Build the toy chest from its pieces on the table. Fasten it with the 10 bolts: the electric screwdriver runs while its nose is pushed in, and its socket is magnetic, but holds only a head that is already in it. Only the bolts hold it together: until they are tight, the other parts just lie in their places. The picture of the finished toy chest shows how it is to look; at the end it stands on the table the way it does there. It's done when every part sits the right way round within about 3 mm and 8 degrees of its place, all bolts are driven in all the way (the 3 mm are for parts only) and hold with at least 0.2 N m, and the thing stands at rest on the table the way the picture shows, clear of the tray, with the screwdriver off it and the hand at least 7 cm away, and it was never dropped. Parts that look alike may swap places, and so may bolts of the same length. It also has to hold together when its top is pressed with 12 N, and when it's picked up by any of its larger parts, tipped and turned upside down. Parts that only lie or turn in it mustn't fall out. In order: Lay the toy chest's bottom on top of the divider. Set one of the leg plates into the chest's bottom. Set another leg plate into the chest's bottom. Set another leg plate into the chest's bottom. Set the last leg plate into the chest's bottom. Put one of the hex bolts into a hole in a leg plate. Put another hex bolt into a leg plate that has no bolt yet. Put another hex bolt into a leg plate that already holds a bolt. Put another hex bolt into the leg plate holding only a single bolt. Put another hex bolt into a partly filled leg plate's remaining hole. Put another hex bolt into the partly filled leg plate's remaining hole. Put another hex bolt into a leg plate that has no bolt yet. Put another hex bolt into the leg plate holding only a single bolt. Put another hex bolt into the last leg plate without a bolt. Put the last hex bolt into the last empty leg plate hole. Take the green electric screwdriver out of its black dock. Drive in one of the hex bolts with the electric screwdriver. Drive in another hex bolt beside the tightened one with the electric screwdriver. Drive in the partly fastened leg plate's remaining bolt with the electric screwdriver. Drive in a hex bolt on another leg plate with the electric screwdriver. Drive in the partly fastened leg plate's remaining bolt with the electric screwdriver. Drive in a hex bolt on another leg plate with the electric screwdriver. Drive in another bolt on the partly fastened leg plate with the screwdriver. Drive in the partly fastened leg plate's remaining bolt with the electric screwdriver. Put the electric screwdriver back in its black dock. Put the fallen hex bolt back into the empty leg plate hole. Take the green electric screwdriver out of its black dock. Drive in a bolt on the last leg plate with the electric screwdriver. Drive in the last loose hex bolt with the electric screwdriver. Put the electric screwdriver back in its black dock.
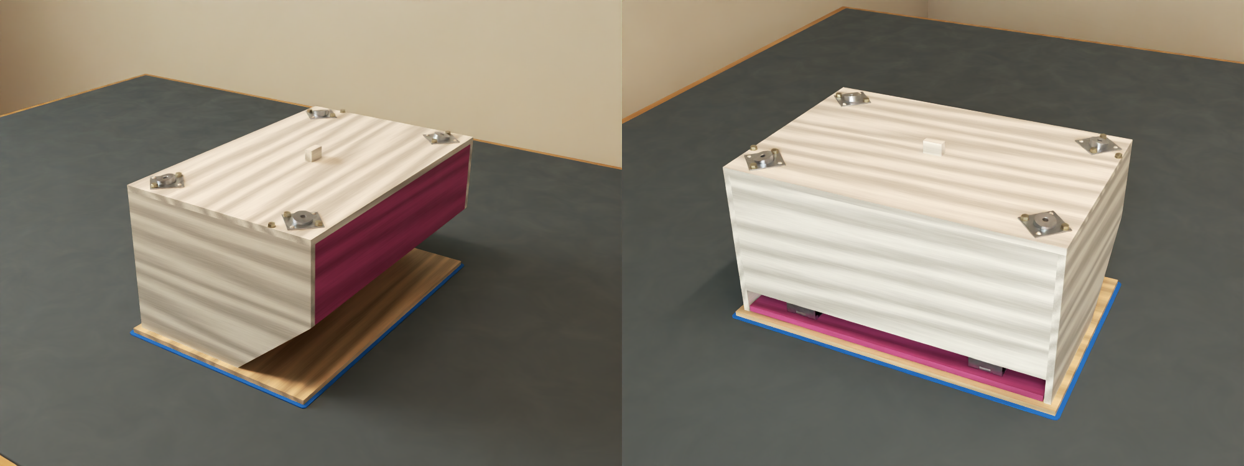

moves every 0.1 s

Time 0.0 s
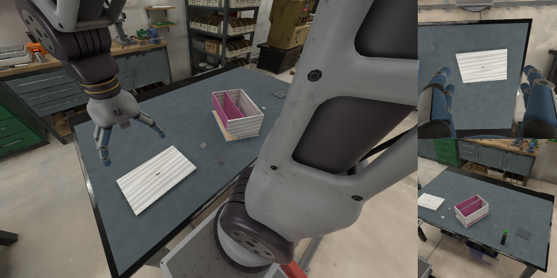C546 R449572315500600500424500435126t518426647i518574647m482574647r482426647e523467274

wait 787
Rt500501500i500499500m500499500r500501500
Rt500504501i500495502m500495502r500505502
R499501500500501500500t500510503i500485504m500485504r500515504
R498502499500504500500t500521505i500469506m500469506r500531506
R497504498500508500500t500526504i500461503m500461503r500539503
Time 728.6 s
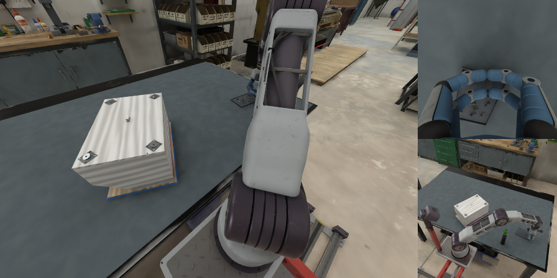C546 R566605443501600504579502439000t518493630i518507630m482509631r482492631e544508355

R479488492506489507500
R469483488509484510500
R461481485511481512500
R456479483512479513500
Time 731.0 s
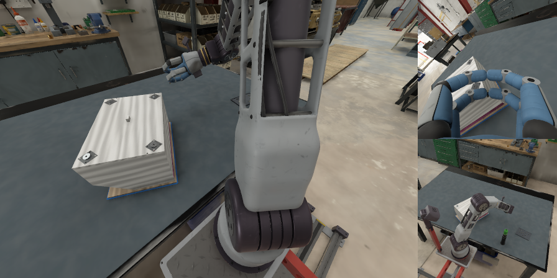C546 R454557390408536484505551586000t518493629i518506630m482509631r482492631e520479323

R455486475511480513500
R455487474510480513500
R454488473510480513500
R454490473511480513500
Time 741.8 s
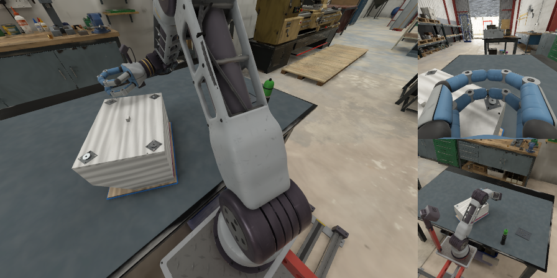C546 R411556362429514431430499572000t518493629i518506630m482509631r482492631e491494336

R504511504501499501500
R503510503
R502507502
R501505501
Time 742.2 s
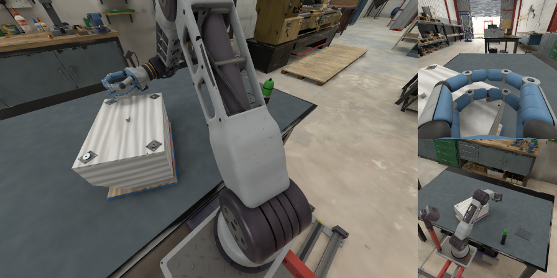C546 R412560363430514430429499571000t518493629i518506630m482509631r482492631e491496338

hold
hold
R500500500
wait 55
R500501500
R500502501499500501500
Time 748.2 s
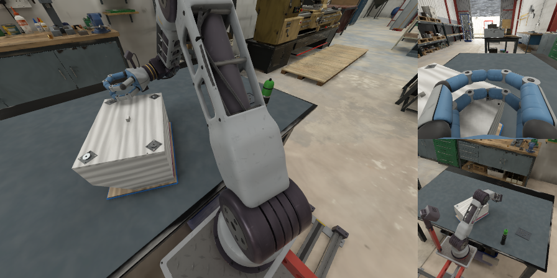C546 R412560363430514430430499571000t518493629i518506630m482509631r482492631e491496339

R501503501
hold
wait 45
R500502500
R500504500
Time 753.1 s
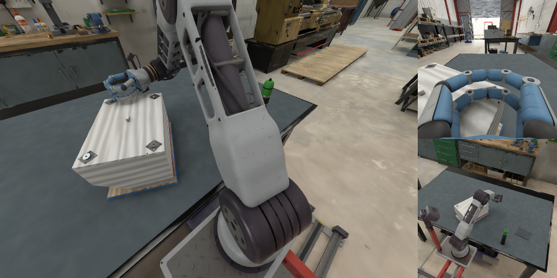C546 R412561363429512430430499571000t518493629i518506630m482509631r482492631e490497339

R500504500
hold
hold
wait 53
Ri500500499m500497498r500503498
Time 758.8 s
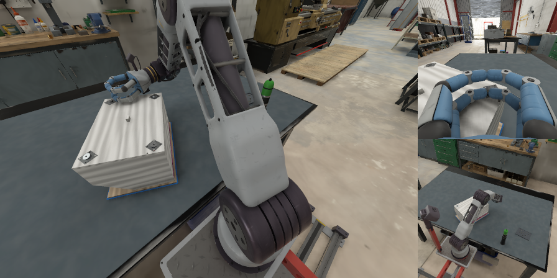C546 R412562363430512430430499571000t518493629i518506630m482509631r482492631e490497340

Rt500498500i500503500m500500499r500500499
Rt500495501i500505501m500503500r500497500
Rt500495501i500505501r500496500
Rm500503501
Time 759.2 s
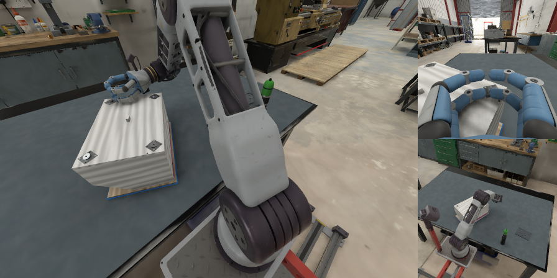C546 R412562363430512430430499571007t518488630i518511630m482511630r482489631e490497340

hold
Rm500501500
hold
hold
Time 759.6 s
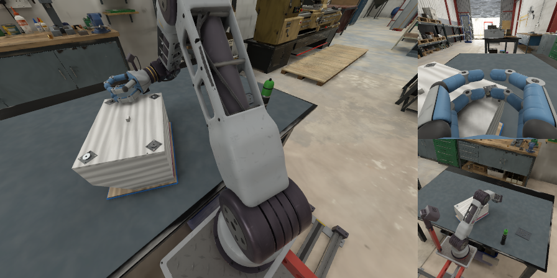C546 R412562363430512430430499571009t518487630i518512630m482513631r482488631e490497340

hold
hold
hold
hold
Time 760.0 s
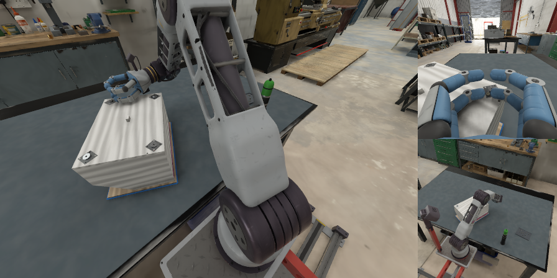C546 R412562363430512430430499571009t518487630i518512630m482513631r482488631e490497340

hold
hold
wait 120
R500499500
R500496500
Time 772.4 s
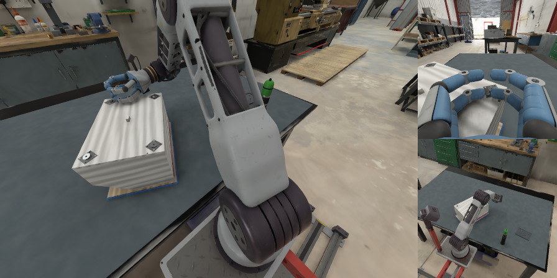C546 R412562363430512430430499571009t518487630i518512630m482513631r482488631e490497340

R500492500
R502488501
R507484503501502498500
R514482507502504495500
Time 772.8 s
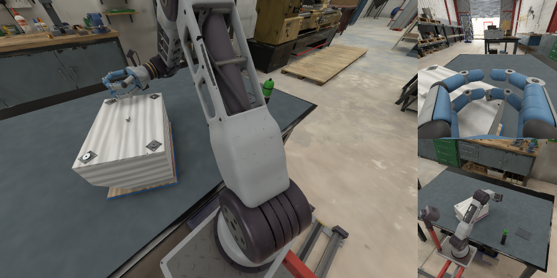C546 R413558364429513431430499572009t518487630i518512630m482513631r482488631e492495338

R524482513503506491500
R532487519503507488500
R540492523504508487500
R543498525504509486500
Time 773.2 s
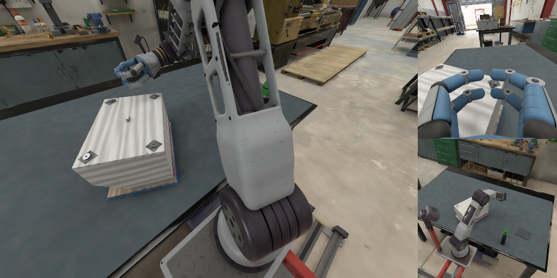C546 R425553371426527439438505578009t518487630i518512630m482513631r482488631e501488333

R544502524504509486500
R544506524504508487500m500499500
R545509524504508487500t500501500i500499500r500501500
R546512526504508487500
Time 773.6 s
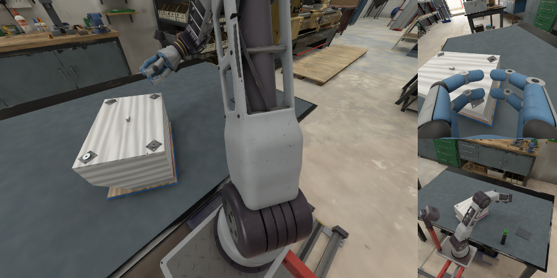C546 R443555381425544450449511585008t518488630i518512630m482512631r482488631e510485331

R546511526504508487500
R545512527504508488500
R544511526504507488500
R544513526504507488500
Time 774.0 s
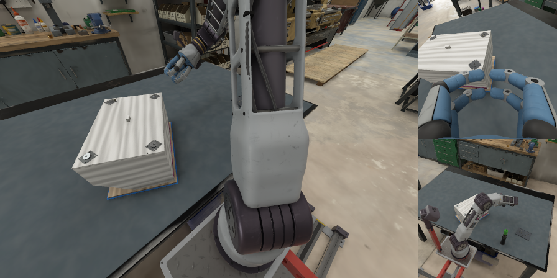C546 R461560392429558460461514591007t518488630i518511630m482512631r482489631e517485332

R544514525504507488500
R543514525504508488500
R543515524503508488500
R544515524503507488500
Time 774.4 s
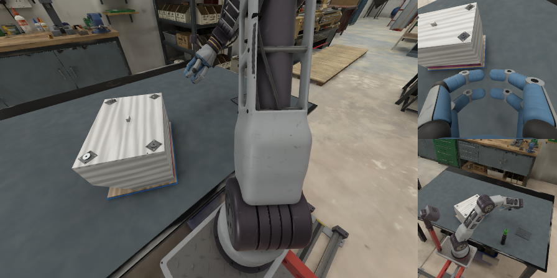C546 R479566403436571471473515595007t518488630i518511630m482512631r482489631e522486334

R545517525504507488500
R544517525504507488500
R544517525504507488500
R543518526504507488500
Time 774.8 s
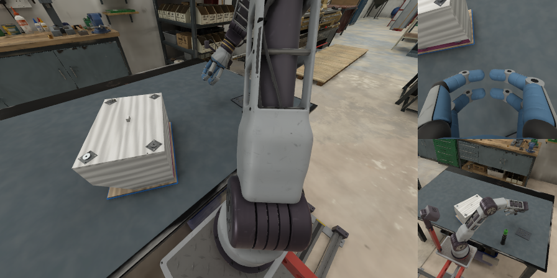C546 R497573413445581480485514598007t518488630i518511630m482512631r482489631e527489338

R544518526504508488500
R545519526504508488500
R545520525504508488500t500501500m500499500
R543521525503507488500
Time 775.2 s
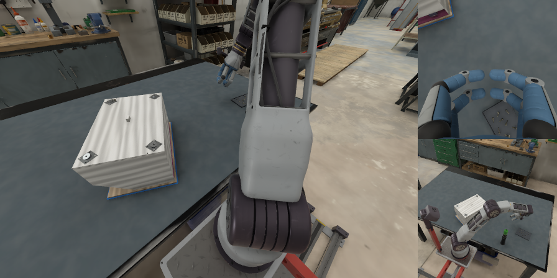C546 R516581424458590490498510599007t518489630i518511630m482512631r482489631e532493342

R542521525503507488500
R542521526504508488500
R543519526505508488500
R544519526504508488500
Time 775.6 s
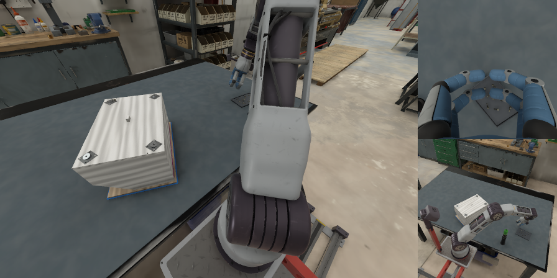C546 R533590435472596498510505599006t518489630i518511630m482511630r482489631e536499348

R545518526504508487500
R543519526504508487500
R538518523504507488500
R533517520504507489500
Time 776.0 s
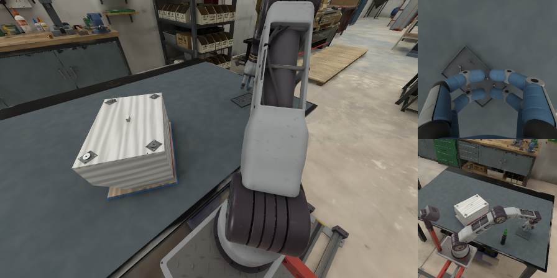C546 R551597445488599505520498598006t518489630i518511630m482511630r482489631e540506354

R526513515503505491500
R518509511502503494500
R511504506501502497500
R505501503
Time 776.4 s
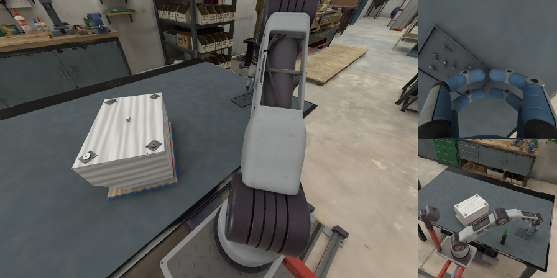C546 R560601450497600508525493597006t518489630i518511630m482511630r482489631e542510357

hold
hold
hold
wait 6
B500502500
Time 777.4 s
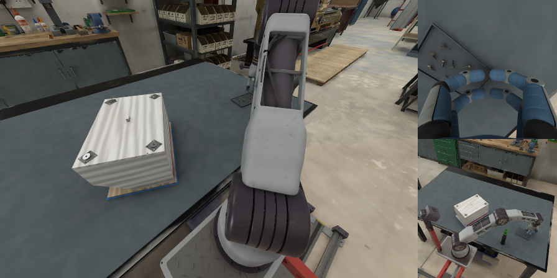C546 R560601450497600508526493596006t518489630i518511630m482511630r482489631e542511357

B500512500
B500527500
R499500500 B500543500
B500553500
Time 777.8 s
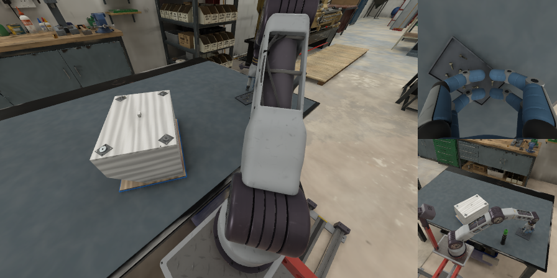C546 R559601447497600508526493596006t518489630i518511630m482511630r482489631e543511356

B500556500
B500550500
B500537500
B500519500
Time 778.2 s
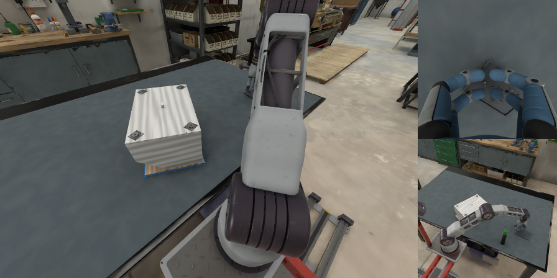C545 R562600452498600508525493597006t518489630i518511630m482511630r482489631e546510359

hold
hold
hold
hold
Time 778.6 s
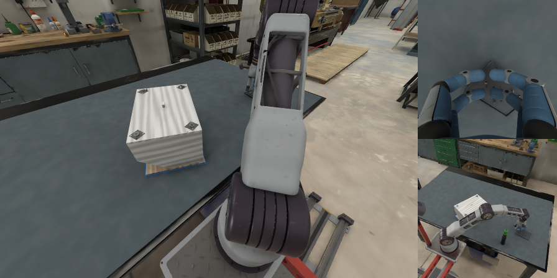C545 R563600453497600508525493597006t518489630i518511630m482511630r482489631e546510359

hold
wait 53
R500502500
R500504500
R501507499
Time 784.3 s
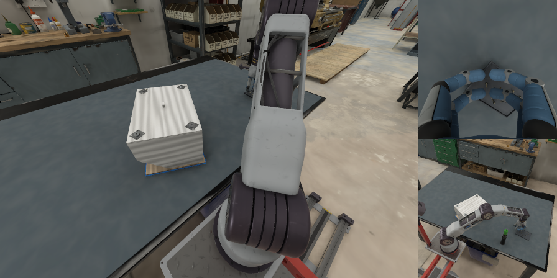C545 R563601453497600508525493597006t518489630i518511630m482511630r482489631e546510359

R501508500
R501509500
R500508500
R500506500
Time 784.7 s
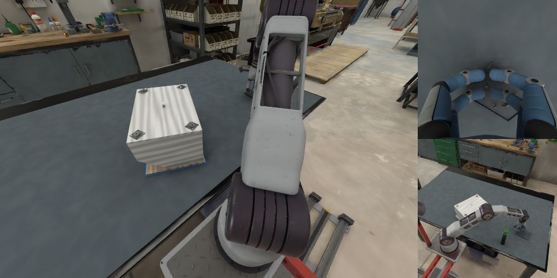C545 R563604452497600508525493597006t518489630i518511630m482511630r482489631e546511360

R500504500
hold
hold
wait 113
R500501500
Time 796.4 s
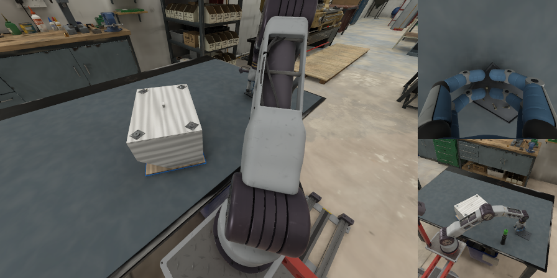C545 R563605452497600508525493597006t518489630i518511630m482511630r482489631e546511360

R499502500500499500500
R499504499500497500500
R500505499500496500500
R501506499500497500500
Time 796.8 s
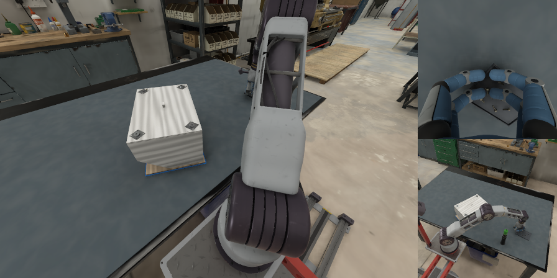C545 R563606452497600508521493597006t518489630i518511630m482511630r482489631e547511360

R501506499500498500500
hold
R500502500
hold
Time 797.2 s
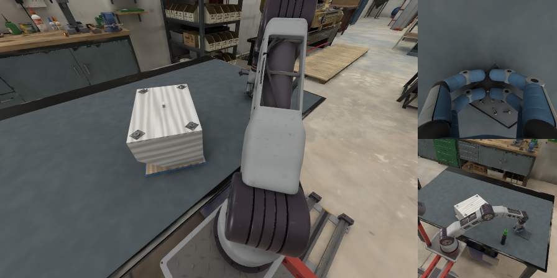C545 R563608452497600508520493598006t518489630i518511630m482511630r482489631e547512361

R500501500
hold
hold
hold
Rr500501500
hold
hold
hold
hold
hold
hold
hold
hold
hold
hold
hold
Rr500499500
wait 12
Rr500500501
hold
hold
hold
hold
Rr500501500
hold
Rr500501499
hold
hold
hold
Rr500499500
hold
hold
hold
hold
hold
Rt500503500i500497500m500497500r500503500
Rt500505500i500495500m500495500r500505500
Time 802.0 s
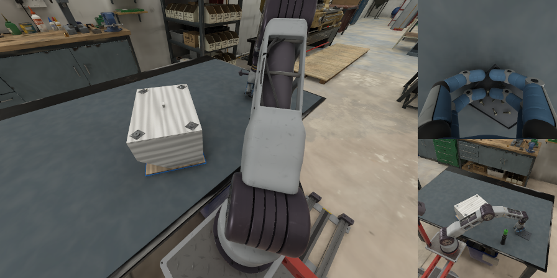C545 R563608452497600508520493598005t518490630i518511630m482510630r482489630e547512361

Rm500495500
Rt500499500i500495500m500499500r500499500
Rt500501498i500499499m500497498r500502498
hold
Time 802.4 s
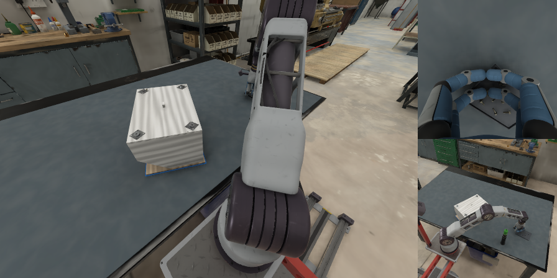C545 R563608452497600508520493598000t518491631i518506630m482508631r482491631e547512361

Rm500498499
R500498500r500503499
hold
R500501500
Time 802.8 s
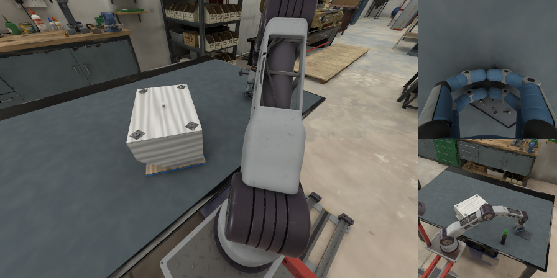C545 R563608452497600508520493598000t518492630i518507630m482509631r482491631e547512361

hold
hold
hold
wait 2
R500500500
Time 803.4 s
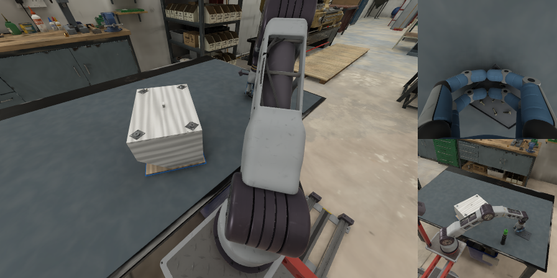C545 R563608452497600508520493598000t518492630i518507630m482509631r482491631e547512361

R500498500
R500496501
R500494501
R500493500
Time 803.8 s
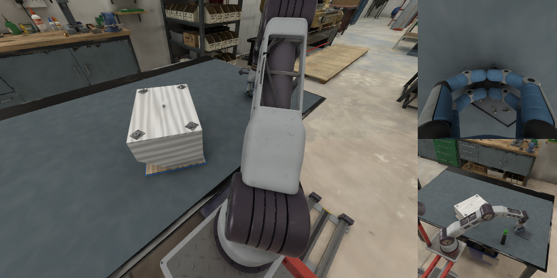C545 R563607452497600508520493598000t518492630i518507630m482509631r482491631e547512361

R500493500
R500495500
R500498500
R500499500
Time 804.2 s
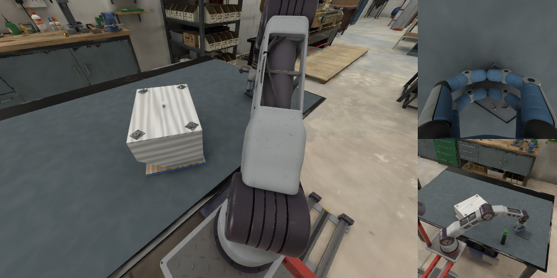C545 R563605452497600508520493598000t518492630i518507630m482509631r482491631e547511360

hold
hold
R500500500
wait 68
Rm500497498
R499499499499499499500t500502499i500498499m500496497r500504498
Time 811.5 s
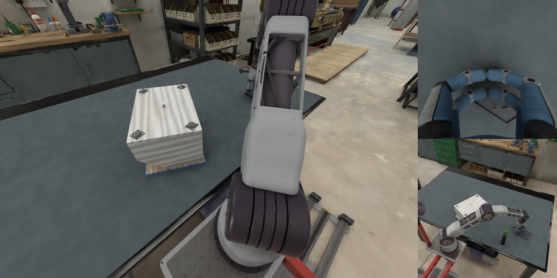C545 R563605452497600508520493598000t518492630i518507630m482509631r482491631e547511360

R498497497499497499500
R494494491497491498500m500496498
R491491484495485498500
R486488477492478496500
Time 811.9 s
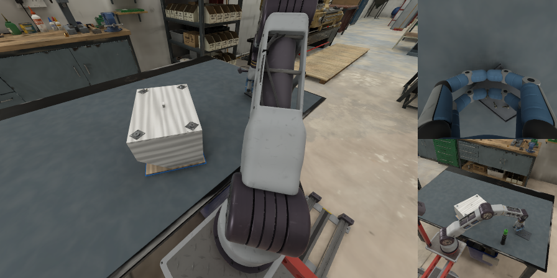C545 R561603449499600504508496600000t518493630i518506629m482508631r482491631e545509359

R484485471490473495500
R482484467489469494500
R482483465488468495500
R481482463487468494500
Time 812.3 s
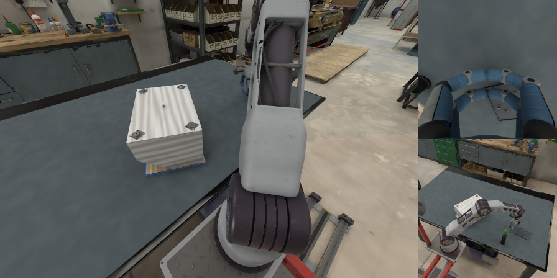C545 R555597435508599491468511594000t518493630i518506629m482508631r482491631e539501353

R481481462487469494500
R481480462487469494500
R482481462487469494500
R481481462487469494500
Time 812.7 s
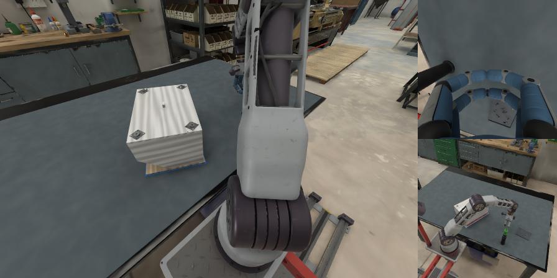C545 R548589420522596481434529569000t518493630i518506629m482508631r482491631e531492345

R482480461486469494500
R482480461486469494500
R482480462486469493500
R481480463486470492500
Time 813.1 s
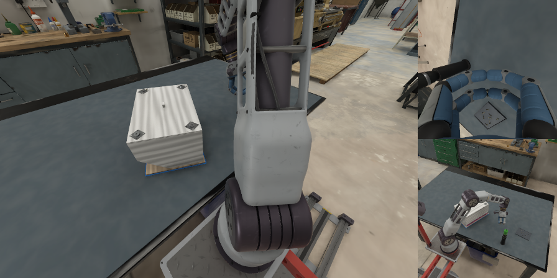C545 R541581404540589478415545528000t518493630i518506629m482508631r482491631e524483333

R480481464485470492500
R479481465485470492500
R479480465485470491500
R479480464485471491500
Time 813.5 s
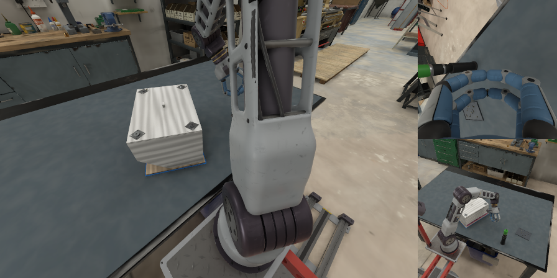C545 R534573389559579483419556482000t518493630i518506629m482508631r482491631e517477321

R478480465485471490500
R478480465485472489500
R477480466485472488500
R477480467485472488500
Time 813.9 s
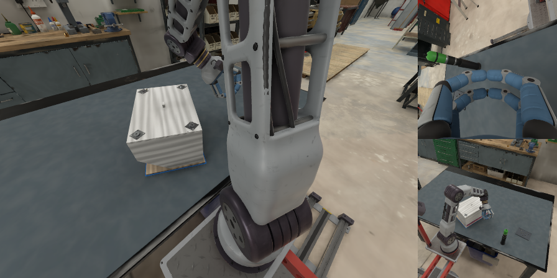C545 R526564375575566495444559442000t518493630i518506629m482508631r482491631e513472307

R476481468484472487500
R475482467485473486500
R474483466485474485500
R473484466486474484500
